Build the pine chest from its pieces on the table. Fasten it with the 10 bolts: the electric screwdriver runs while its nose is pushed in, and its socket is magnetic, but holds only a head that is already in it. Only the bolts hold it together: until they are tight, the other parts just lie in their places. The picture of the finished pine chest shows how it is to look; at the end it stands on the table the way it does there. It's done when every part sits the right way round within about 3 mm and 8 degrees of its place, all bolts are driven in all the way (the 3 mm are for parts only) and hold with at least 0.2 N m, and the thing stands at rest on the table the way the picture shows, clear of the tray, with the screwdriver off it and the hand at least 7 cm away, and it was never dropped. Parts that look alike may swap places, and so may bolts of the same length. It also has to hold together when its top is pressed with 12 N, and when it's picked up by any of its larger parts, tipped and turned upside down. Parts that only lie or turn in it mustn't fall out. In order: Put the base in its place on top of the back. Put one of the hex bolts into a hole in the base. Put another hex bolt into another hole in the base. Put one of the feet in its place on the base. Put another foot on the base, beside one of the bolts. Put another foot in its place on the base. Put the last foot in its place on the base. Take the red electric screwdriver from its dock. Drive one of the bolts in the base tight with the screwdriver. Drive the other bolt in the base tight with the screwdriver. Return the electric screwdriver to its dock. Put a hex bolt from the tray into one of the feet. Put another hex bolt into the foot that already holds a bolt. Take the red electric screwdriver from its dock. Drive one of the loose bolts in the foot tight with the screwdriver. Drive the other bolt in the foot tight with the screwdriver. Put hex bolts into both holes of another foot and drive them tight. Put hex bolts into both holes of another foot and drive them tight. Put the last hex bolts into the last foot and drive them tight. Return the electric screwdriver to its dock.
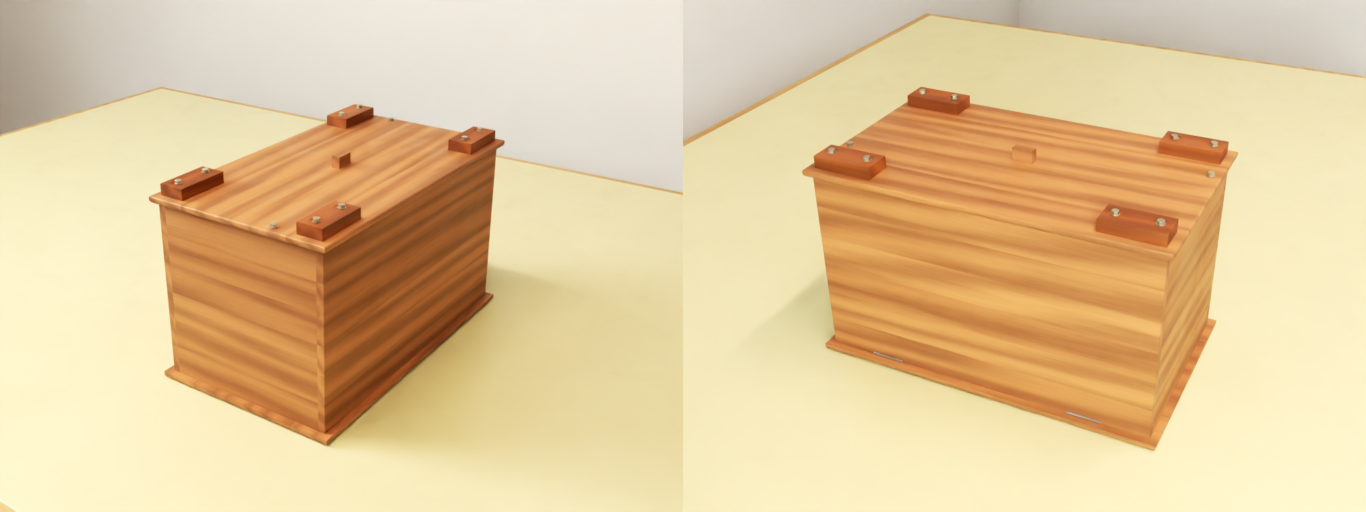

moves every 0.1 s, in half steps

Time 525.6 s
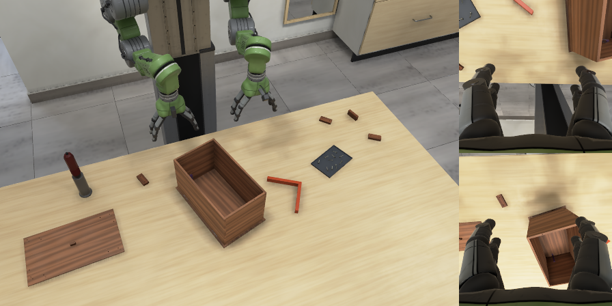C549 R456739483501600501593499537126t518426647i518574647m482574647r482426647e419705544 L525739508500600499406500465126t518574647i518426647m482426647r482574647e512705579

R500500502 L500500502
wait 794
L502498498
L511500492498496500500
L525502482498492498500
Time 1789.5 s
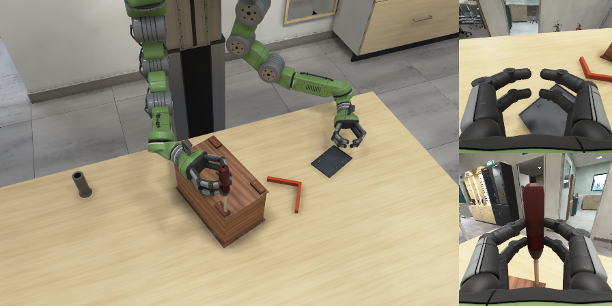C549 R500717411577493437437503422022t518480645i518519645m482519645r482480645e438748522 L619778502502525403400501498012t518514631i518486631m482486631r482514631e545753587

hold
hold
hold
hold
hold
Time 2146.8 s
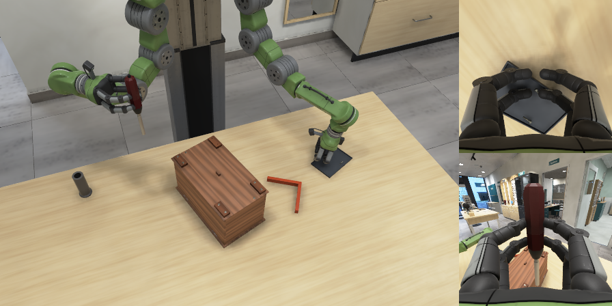C549 R436679454591492459459501409020t519482645i518517645m482518646r482482645e411735529 L595801508483598504521500598010t518513631i518487630m482487630r482513630e553736561

L503500496
L501498496
hold
hold
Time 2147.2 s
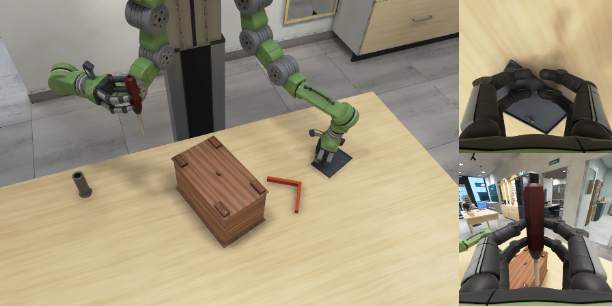C549 R436679454591492460459501409020t519482645i518517645m482518646r482482645e411735529 L595801506483598504522500598010t518513631i518487630m482487630r482513630e554735561

hold
hold
hold
hold
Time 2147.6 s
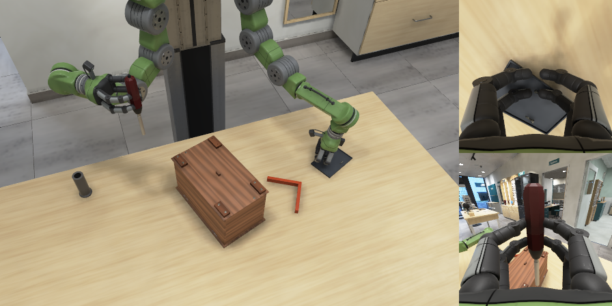C549 R436679454591492460459501409020t519482645i518517645m482518646r482482645e411735529 L595801506483598504521500598010t518513631i518487630m482487630r482513630e554735561

Le503468496
Re500498498
L502498502e502484498
hold
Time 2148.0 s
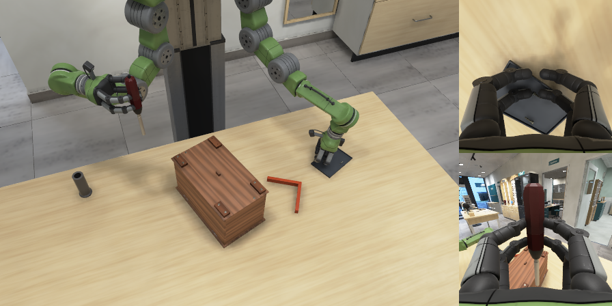C549 R436679454591492459459501409020t519482645i518517645m482518646r482482645e411735529 L595801506482598504521500598010t518513631i518487630m482487630r482513630e554732560

hold
hold
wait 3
L500496502
L500494502500498500500
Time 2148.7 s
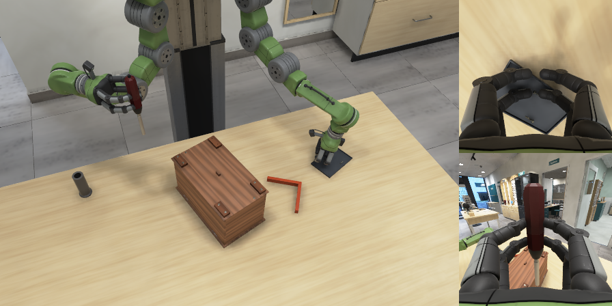C549 R436679454591492459459501409020t519482645i518517645m482518646r482482645e411734529 L595801506483598504521500598010t518513631i518487630m482487630r482513630e554731560

L500490502500492500500
L502486500500482500500
L502484500498470500500
L502486500500458500500
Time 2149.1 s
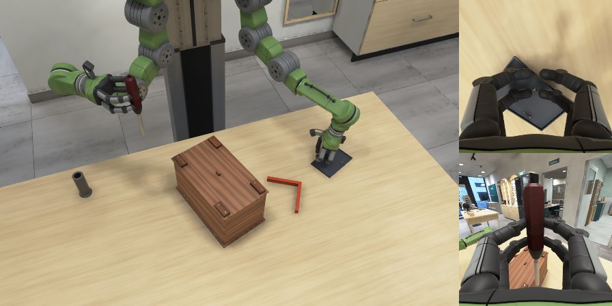C549 R436679454591492460459501409020t519482645i518517645m482518646r482482645e411734529 L595799506482598502509500600010t518513631i518487630m482487630r482513630e554730561

L502488498500450500500
L505488497500444500500
L504490499500446500500
L504490499500452500500
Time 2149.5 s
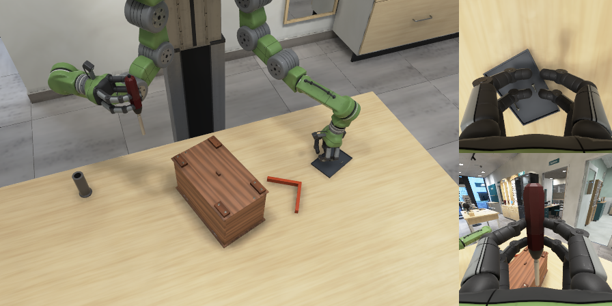C549 R436679454591492460459501409020t519482645i518517645m482518646r482482645e411734529 L596797505483598496476500597010t518513631i518487630m482487630r482513630e553729563

L502494500498462500500
L502496500498474500500
L502498502500486500500
L502496500
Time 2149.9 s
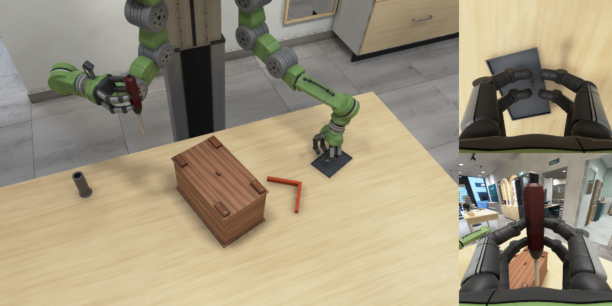C549 R436679454591492460459501409020t519482645i518517645m482518646r482482645e411734529 L597796504485598492452500588010t518513631i518487630m482487630r482513630e552729565

hold
hold
hold
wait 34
L500500502500498502500
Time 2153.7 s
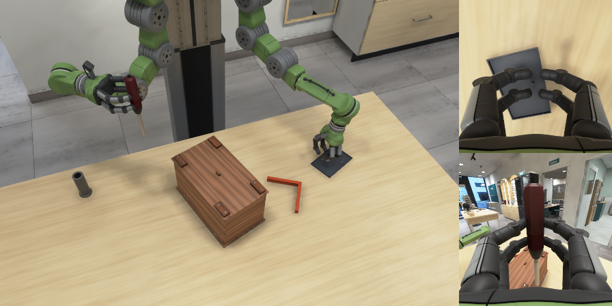C549 R436679454591492459459501409020t519482645i518517645m482518646r482482645e411734529 L597796504485598492452500588010t518513631i518487630m482487630r482513630e552729564

L500504498504492503500
L503510494505488505500
L503518492507486505500
L505522495505488505500
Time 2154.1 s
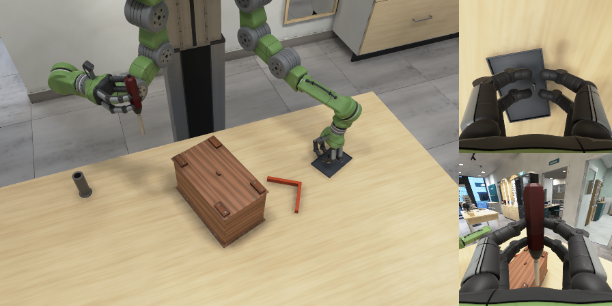C549 R436679454591492459459501409020t519482645i518517645m482518646r482482645e411734529 L597798503482598494446495584010t518513631i518487630m482487630r482513630e555728562

L502520498504492503500
L502516502
L499512504
L497510504
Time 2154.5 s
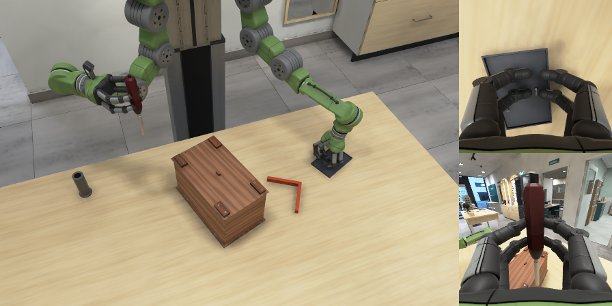C549 R436679454591492460459501409020t519482645i518517645m482518646r482482645e411734529 L598801502481598495443493582010t518513631i518487630m482487630r482513630e556728560

L497508504
Li500501500r500499500
L499506504t500497498i500504498m500503499r500496498
Lt500496497i500506497m500505498r500494497
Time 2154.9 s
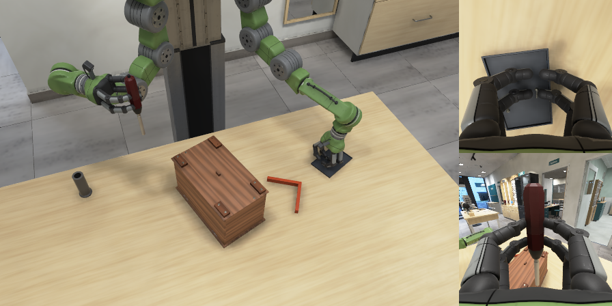C549 R436679454591492459459501409020t519482645i518517645m482518646r482482645e411734529 L598802502482598495443494582008t518512630i518488630m482489629r482512630e556728560

Lt500495497i500507496m500507497r500493496
Lt500496499i500506498m500505499r500494498
Li500504499m500504500
Li500501501m500502501r500498500
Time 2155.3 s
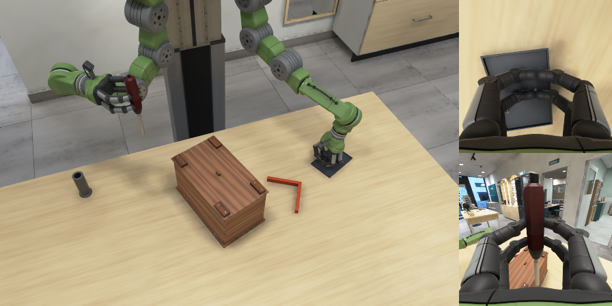C549 R436679454591492460459501409020t519482645i518517645m482518646r482482645e411734529 L598802502482598495443494582000t518508628i518494628m482493628r482507628e556728560

Li500502499m500504499r500496498
Lt500498499r500496498
Lt500496499i500504498m500506498r500494498
Lt500498500i500502500m500504500r500496500
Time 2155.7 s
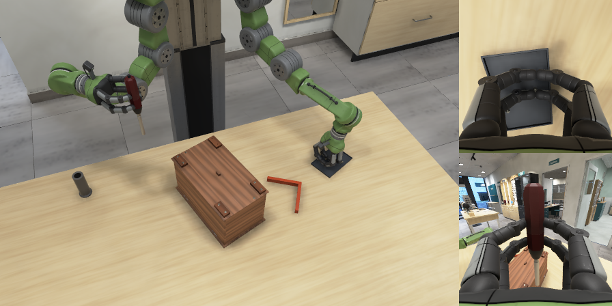C549 R436679454591492459459501409020t519482645i518517645m482518646r482482645e411734529 L598802502482598495443494582000t518507629i518494628m482493628r482507628e556728560

Lt500497499i500504499m500505499r500495498
L497504504r500494497
Lm500506497
hold
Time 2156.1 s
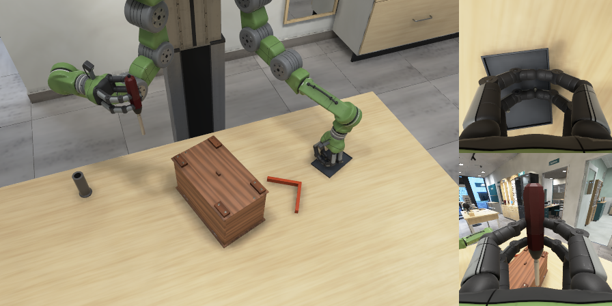C549 R436679454591492460459501409020t519482645i518517645m482518646r482482645e411734529 L598802502482598495443494582000t518507629i518495629m482493628r482507629e556728560

hold
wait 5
Le508460491
Re500500498
Le505482495
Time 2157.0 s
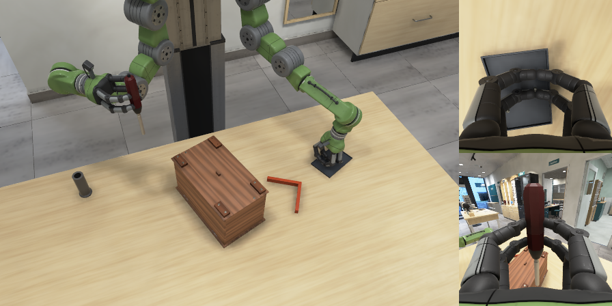C549 R436679454591492459459501409020t519481645i518517645m482518646r482482645e412733530 L598802502482598495443494582000t518507629i518495629m482493628r482507629e557723559

Li500504498m500505498
L499500504t500498499i500503499m500504499r500496499
L499490504t500499499i500502499m500503499
L500480502i500501499r500497499
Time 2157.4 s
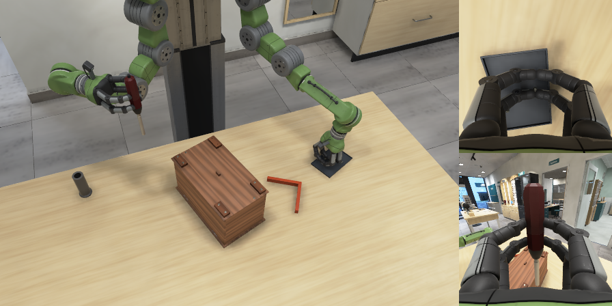C549 R436679454591492459459501409020t519482645i518517645m482518646r482482645e412734530 L597802503482598495443493582000t518507629i518494629m482493629r482507629e557723560

L500474502t500499499m500502499r500498499
L500478502t500499500
Li500501500
Lr500499499
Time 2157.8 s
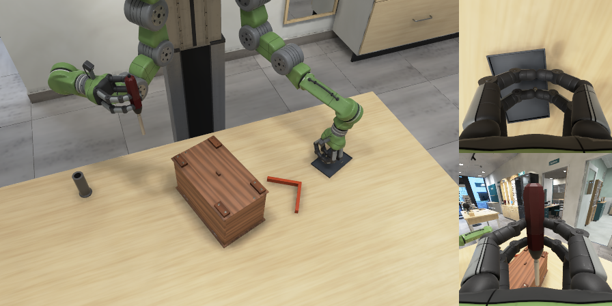C549 R436679454591492460459501409020t519482645i518517645m482518646r482482645e412734530 L597798503481598495443493582000t518507630i518494629m482493629r482507629e556721560

Lt500500499
Lm500501499
Li500501500
Lt500499500m500501500
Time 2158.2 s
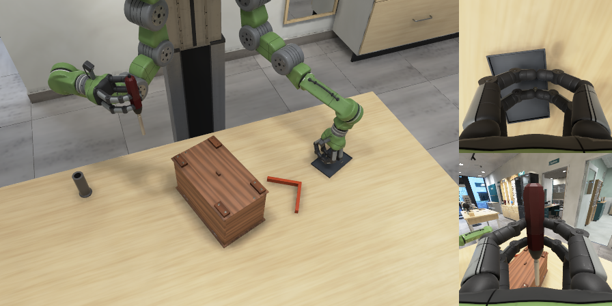C549 R436679454591492459459501409020t519482645i518517645m482518646r482482645e412734530 L598798503481598495443493582000t518508629i518494629m482493629r482507629e556721560

Lr500499500
L500498502t500498500m500502500r500498500
Li500502499
Lm500502499
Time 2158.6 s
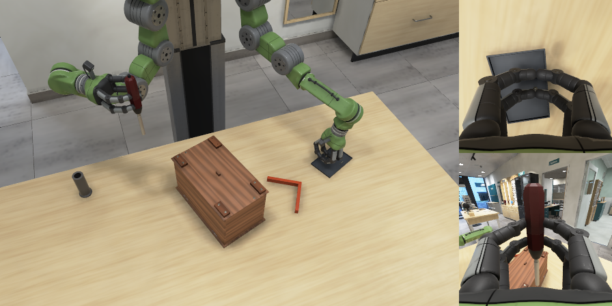C549 R436679454591492459459501409020t519482645i518517645m482518646r482482645e412734530 L597798503481598495443493582000t518507630i518494629m482493630r482507630e556721560

hold
hold
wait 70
L498494502
L494488499498502502500
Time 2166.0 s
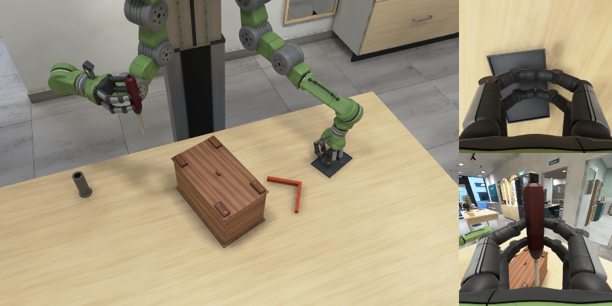C549 R436679454591492459459501409020t519482645i518517645m482518646r482482645e412734530 L597798502481598495443493582000t518507630i518494629m482493630r482507630e556721560

L480476497495504507500e495500505
L466462496490506514500
L449448492485508520500
L435440487481508527500r500498499
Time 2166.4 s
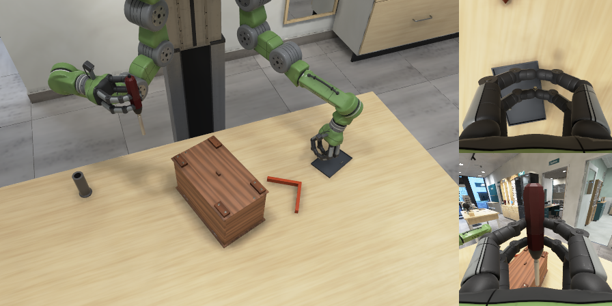C549 R436679454591492460459501409020t519482645i518517645m482518646r482482645e412734530 L591790501473596489447495584000t518507630i518494629m482493630r482507630e554720563

L426440484481508529500
L420444483481510529500e484486512
L415448484483510530500e482500511
L415450484485508528500
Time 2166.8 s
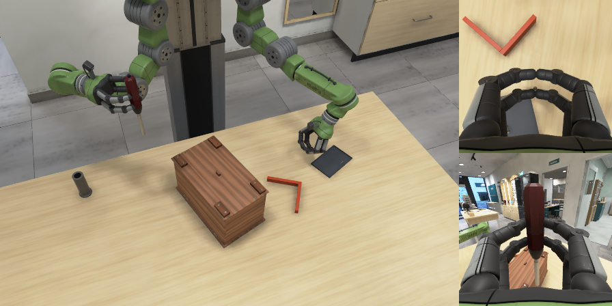C549 R436679454591492460459501409020t519482645i518517645m482518646r482482645e412734530 L574778497454587479453496588000t518507630i518494629m482493630r482507630e550718566

L415450484485508528500
L413450486486508526500e478496511
L413452488488508526500e476508510
L411452487488508526500r500498499e476514508
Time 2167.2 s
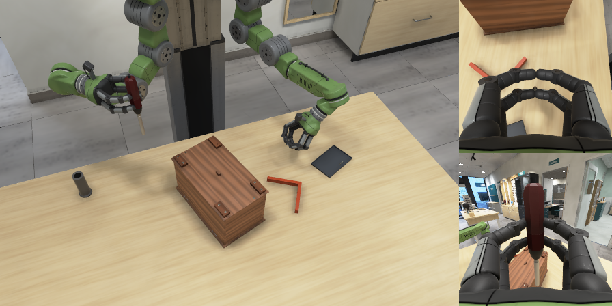C549 R436679454591492460459501409020t519482645i518517645m482518646r482482645e411734529 L556768494439575474458497591000t518507630i518494629m482493630r482507630e544718569

Re502496500 L411450485488508526500e478516509
L412450483488508526500
L410452483488508526500e479516505
Re500500500 L408454483490508527500
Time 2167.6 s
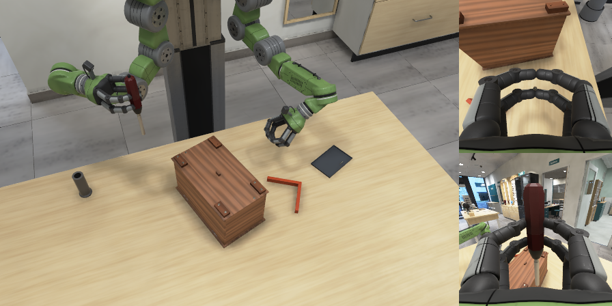C549 R436679454591492460459501409020t519481645i518517645m482518646r482482645e411734529 L537758490426561472463498593000t518507630i518494629m482493630r482507630e539720571

L408452481490508527500e482516501
Re502492502 L410452479487508528500
L410460483489508531500
L410458483487510532500
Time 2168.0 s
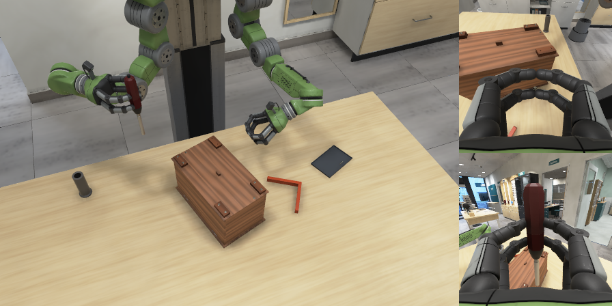C549 R436679454591492460459501409020t519481645i518517645m482518646r482482645e412734529 L518748486415544473469499595000t518507630i518494629m482493630r482507630e535722571

L409472485488510535500
L408480481486512538500
L418492482488512539500
L431500487490510535500
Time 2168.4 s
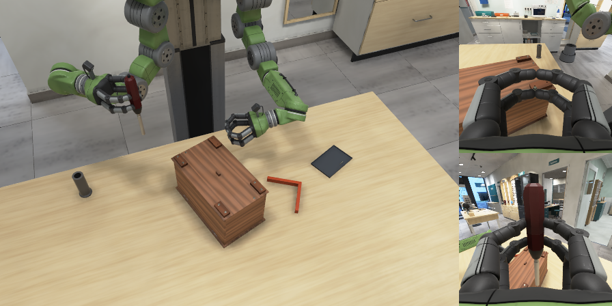C549 R436679454591492459459501409020t519481645i518517645m482518646r482482645e412734530 L501743483405522477477500597000t518507630i518494629m482493630r482507630e532725568

L451504492492506525500
L470508495495504515500
L488506500
hold
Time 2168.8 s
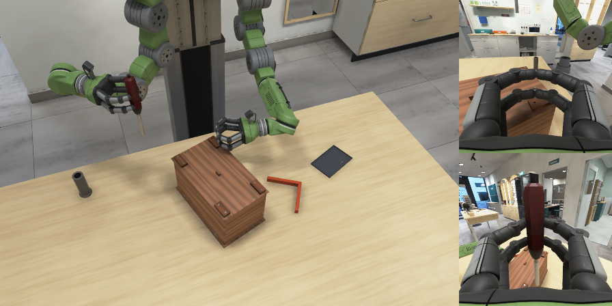C549 R436679454591492459459501409020t519482645i518517645m482518646r482482645e412734530 L492744480402506481481501598000t518507630i518494629m482493630r482506630e531728565

hold
hold
hold
hold
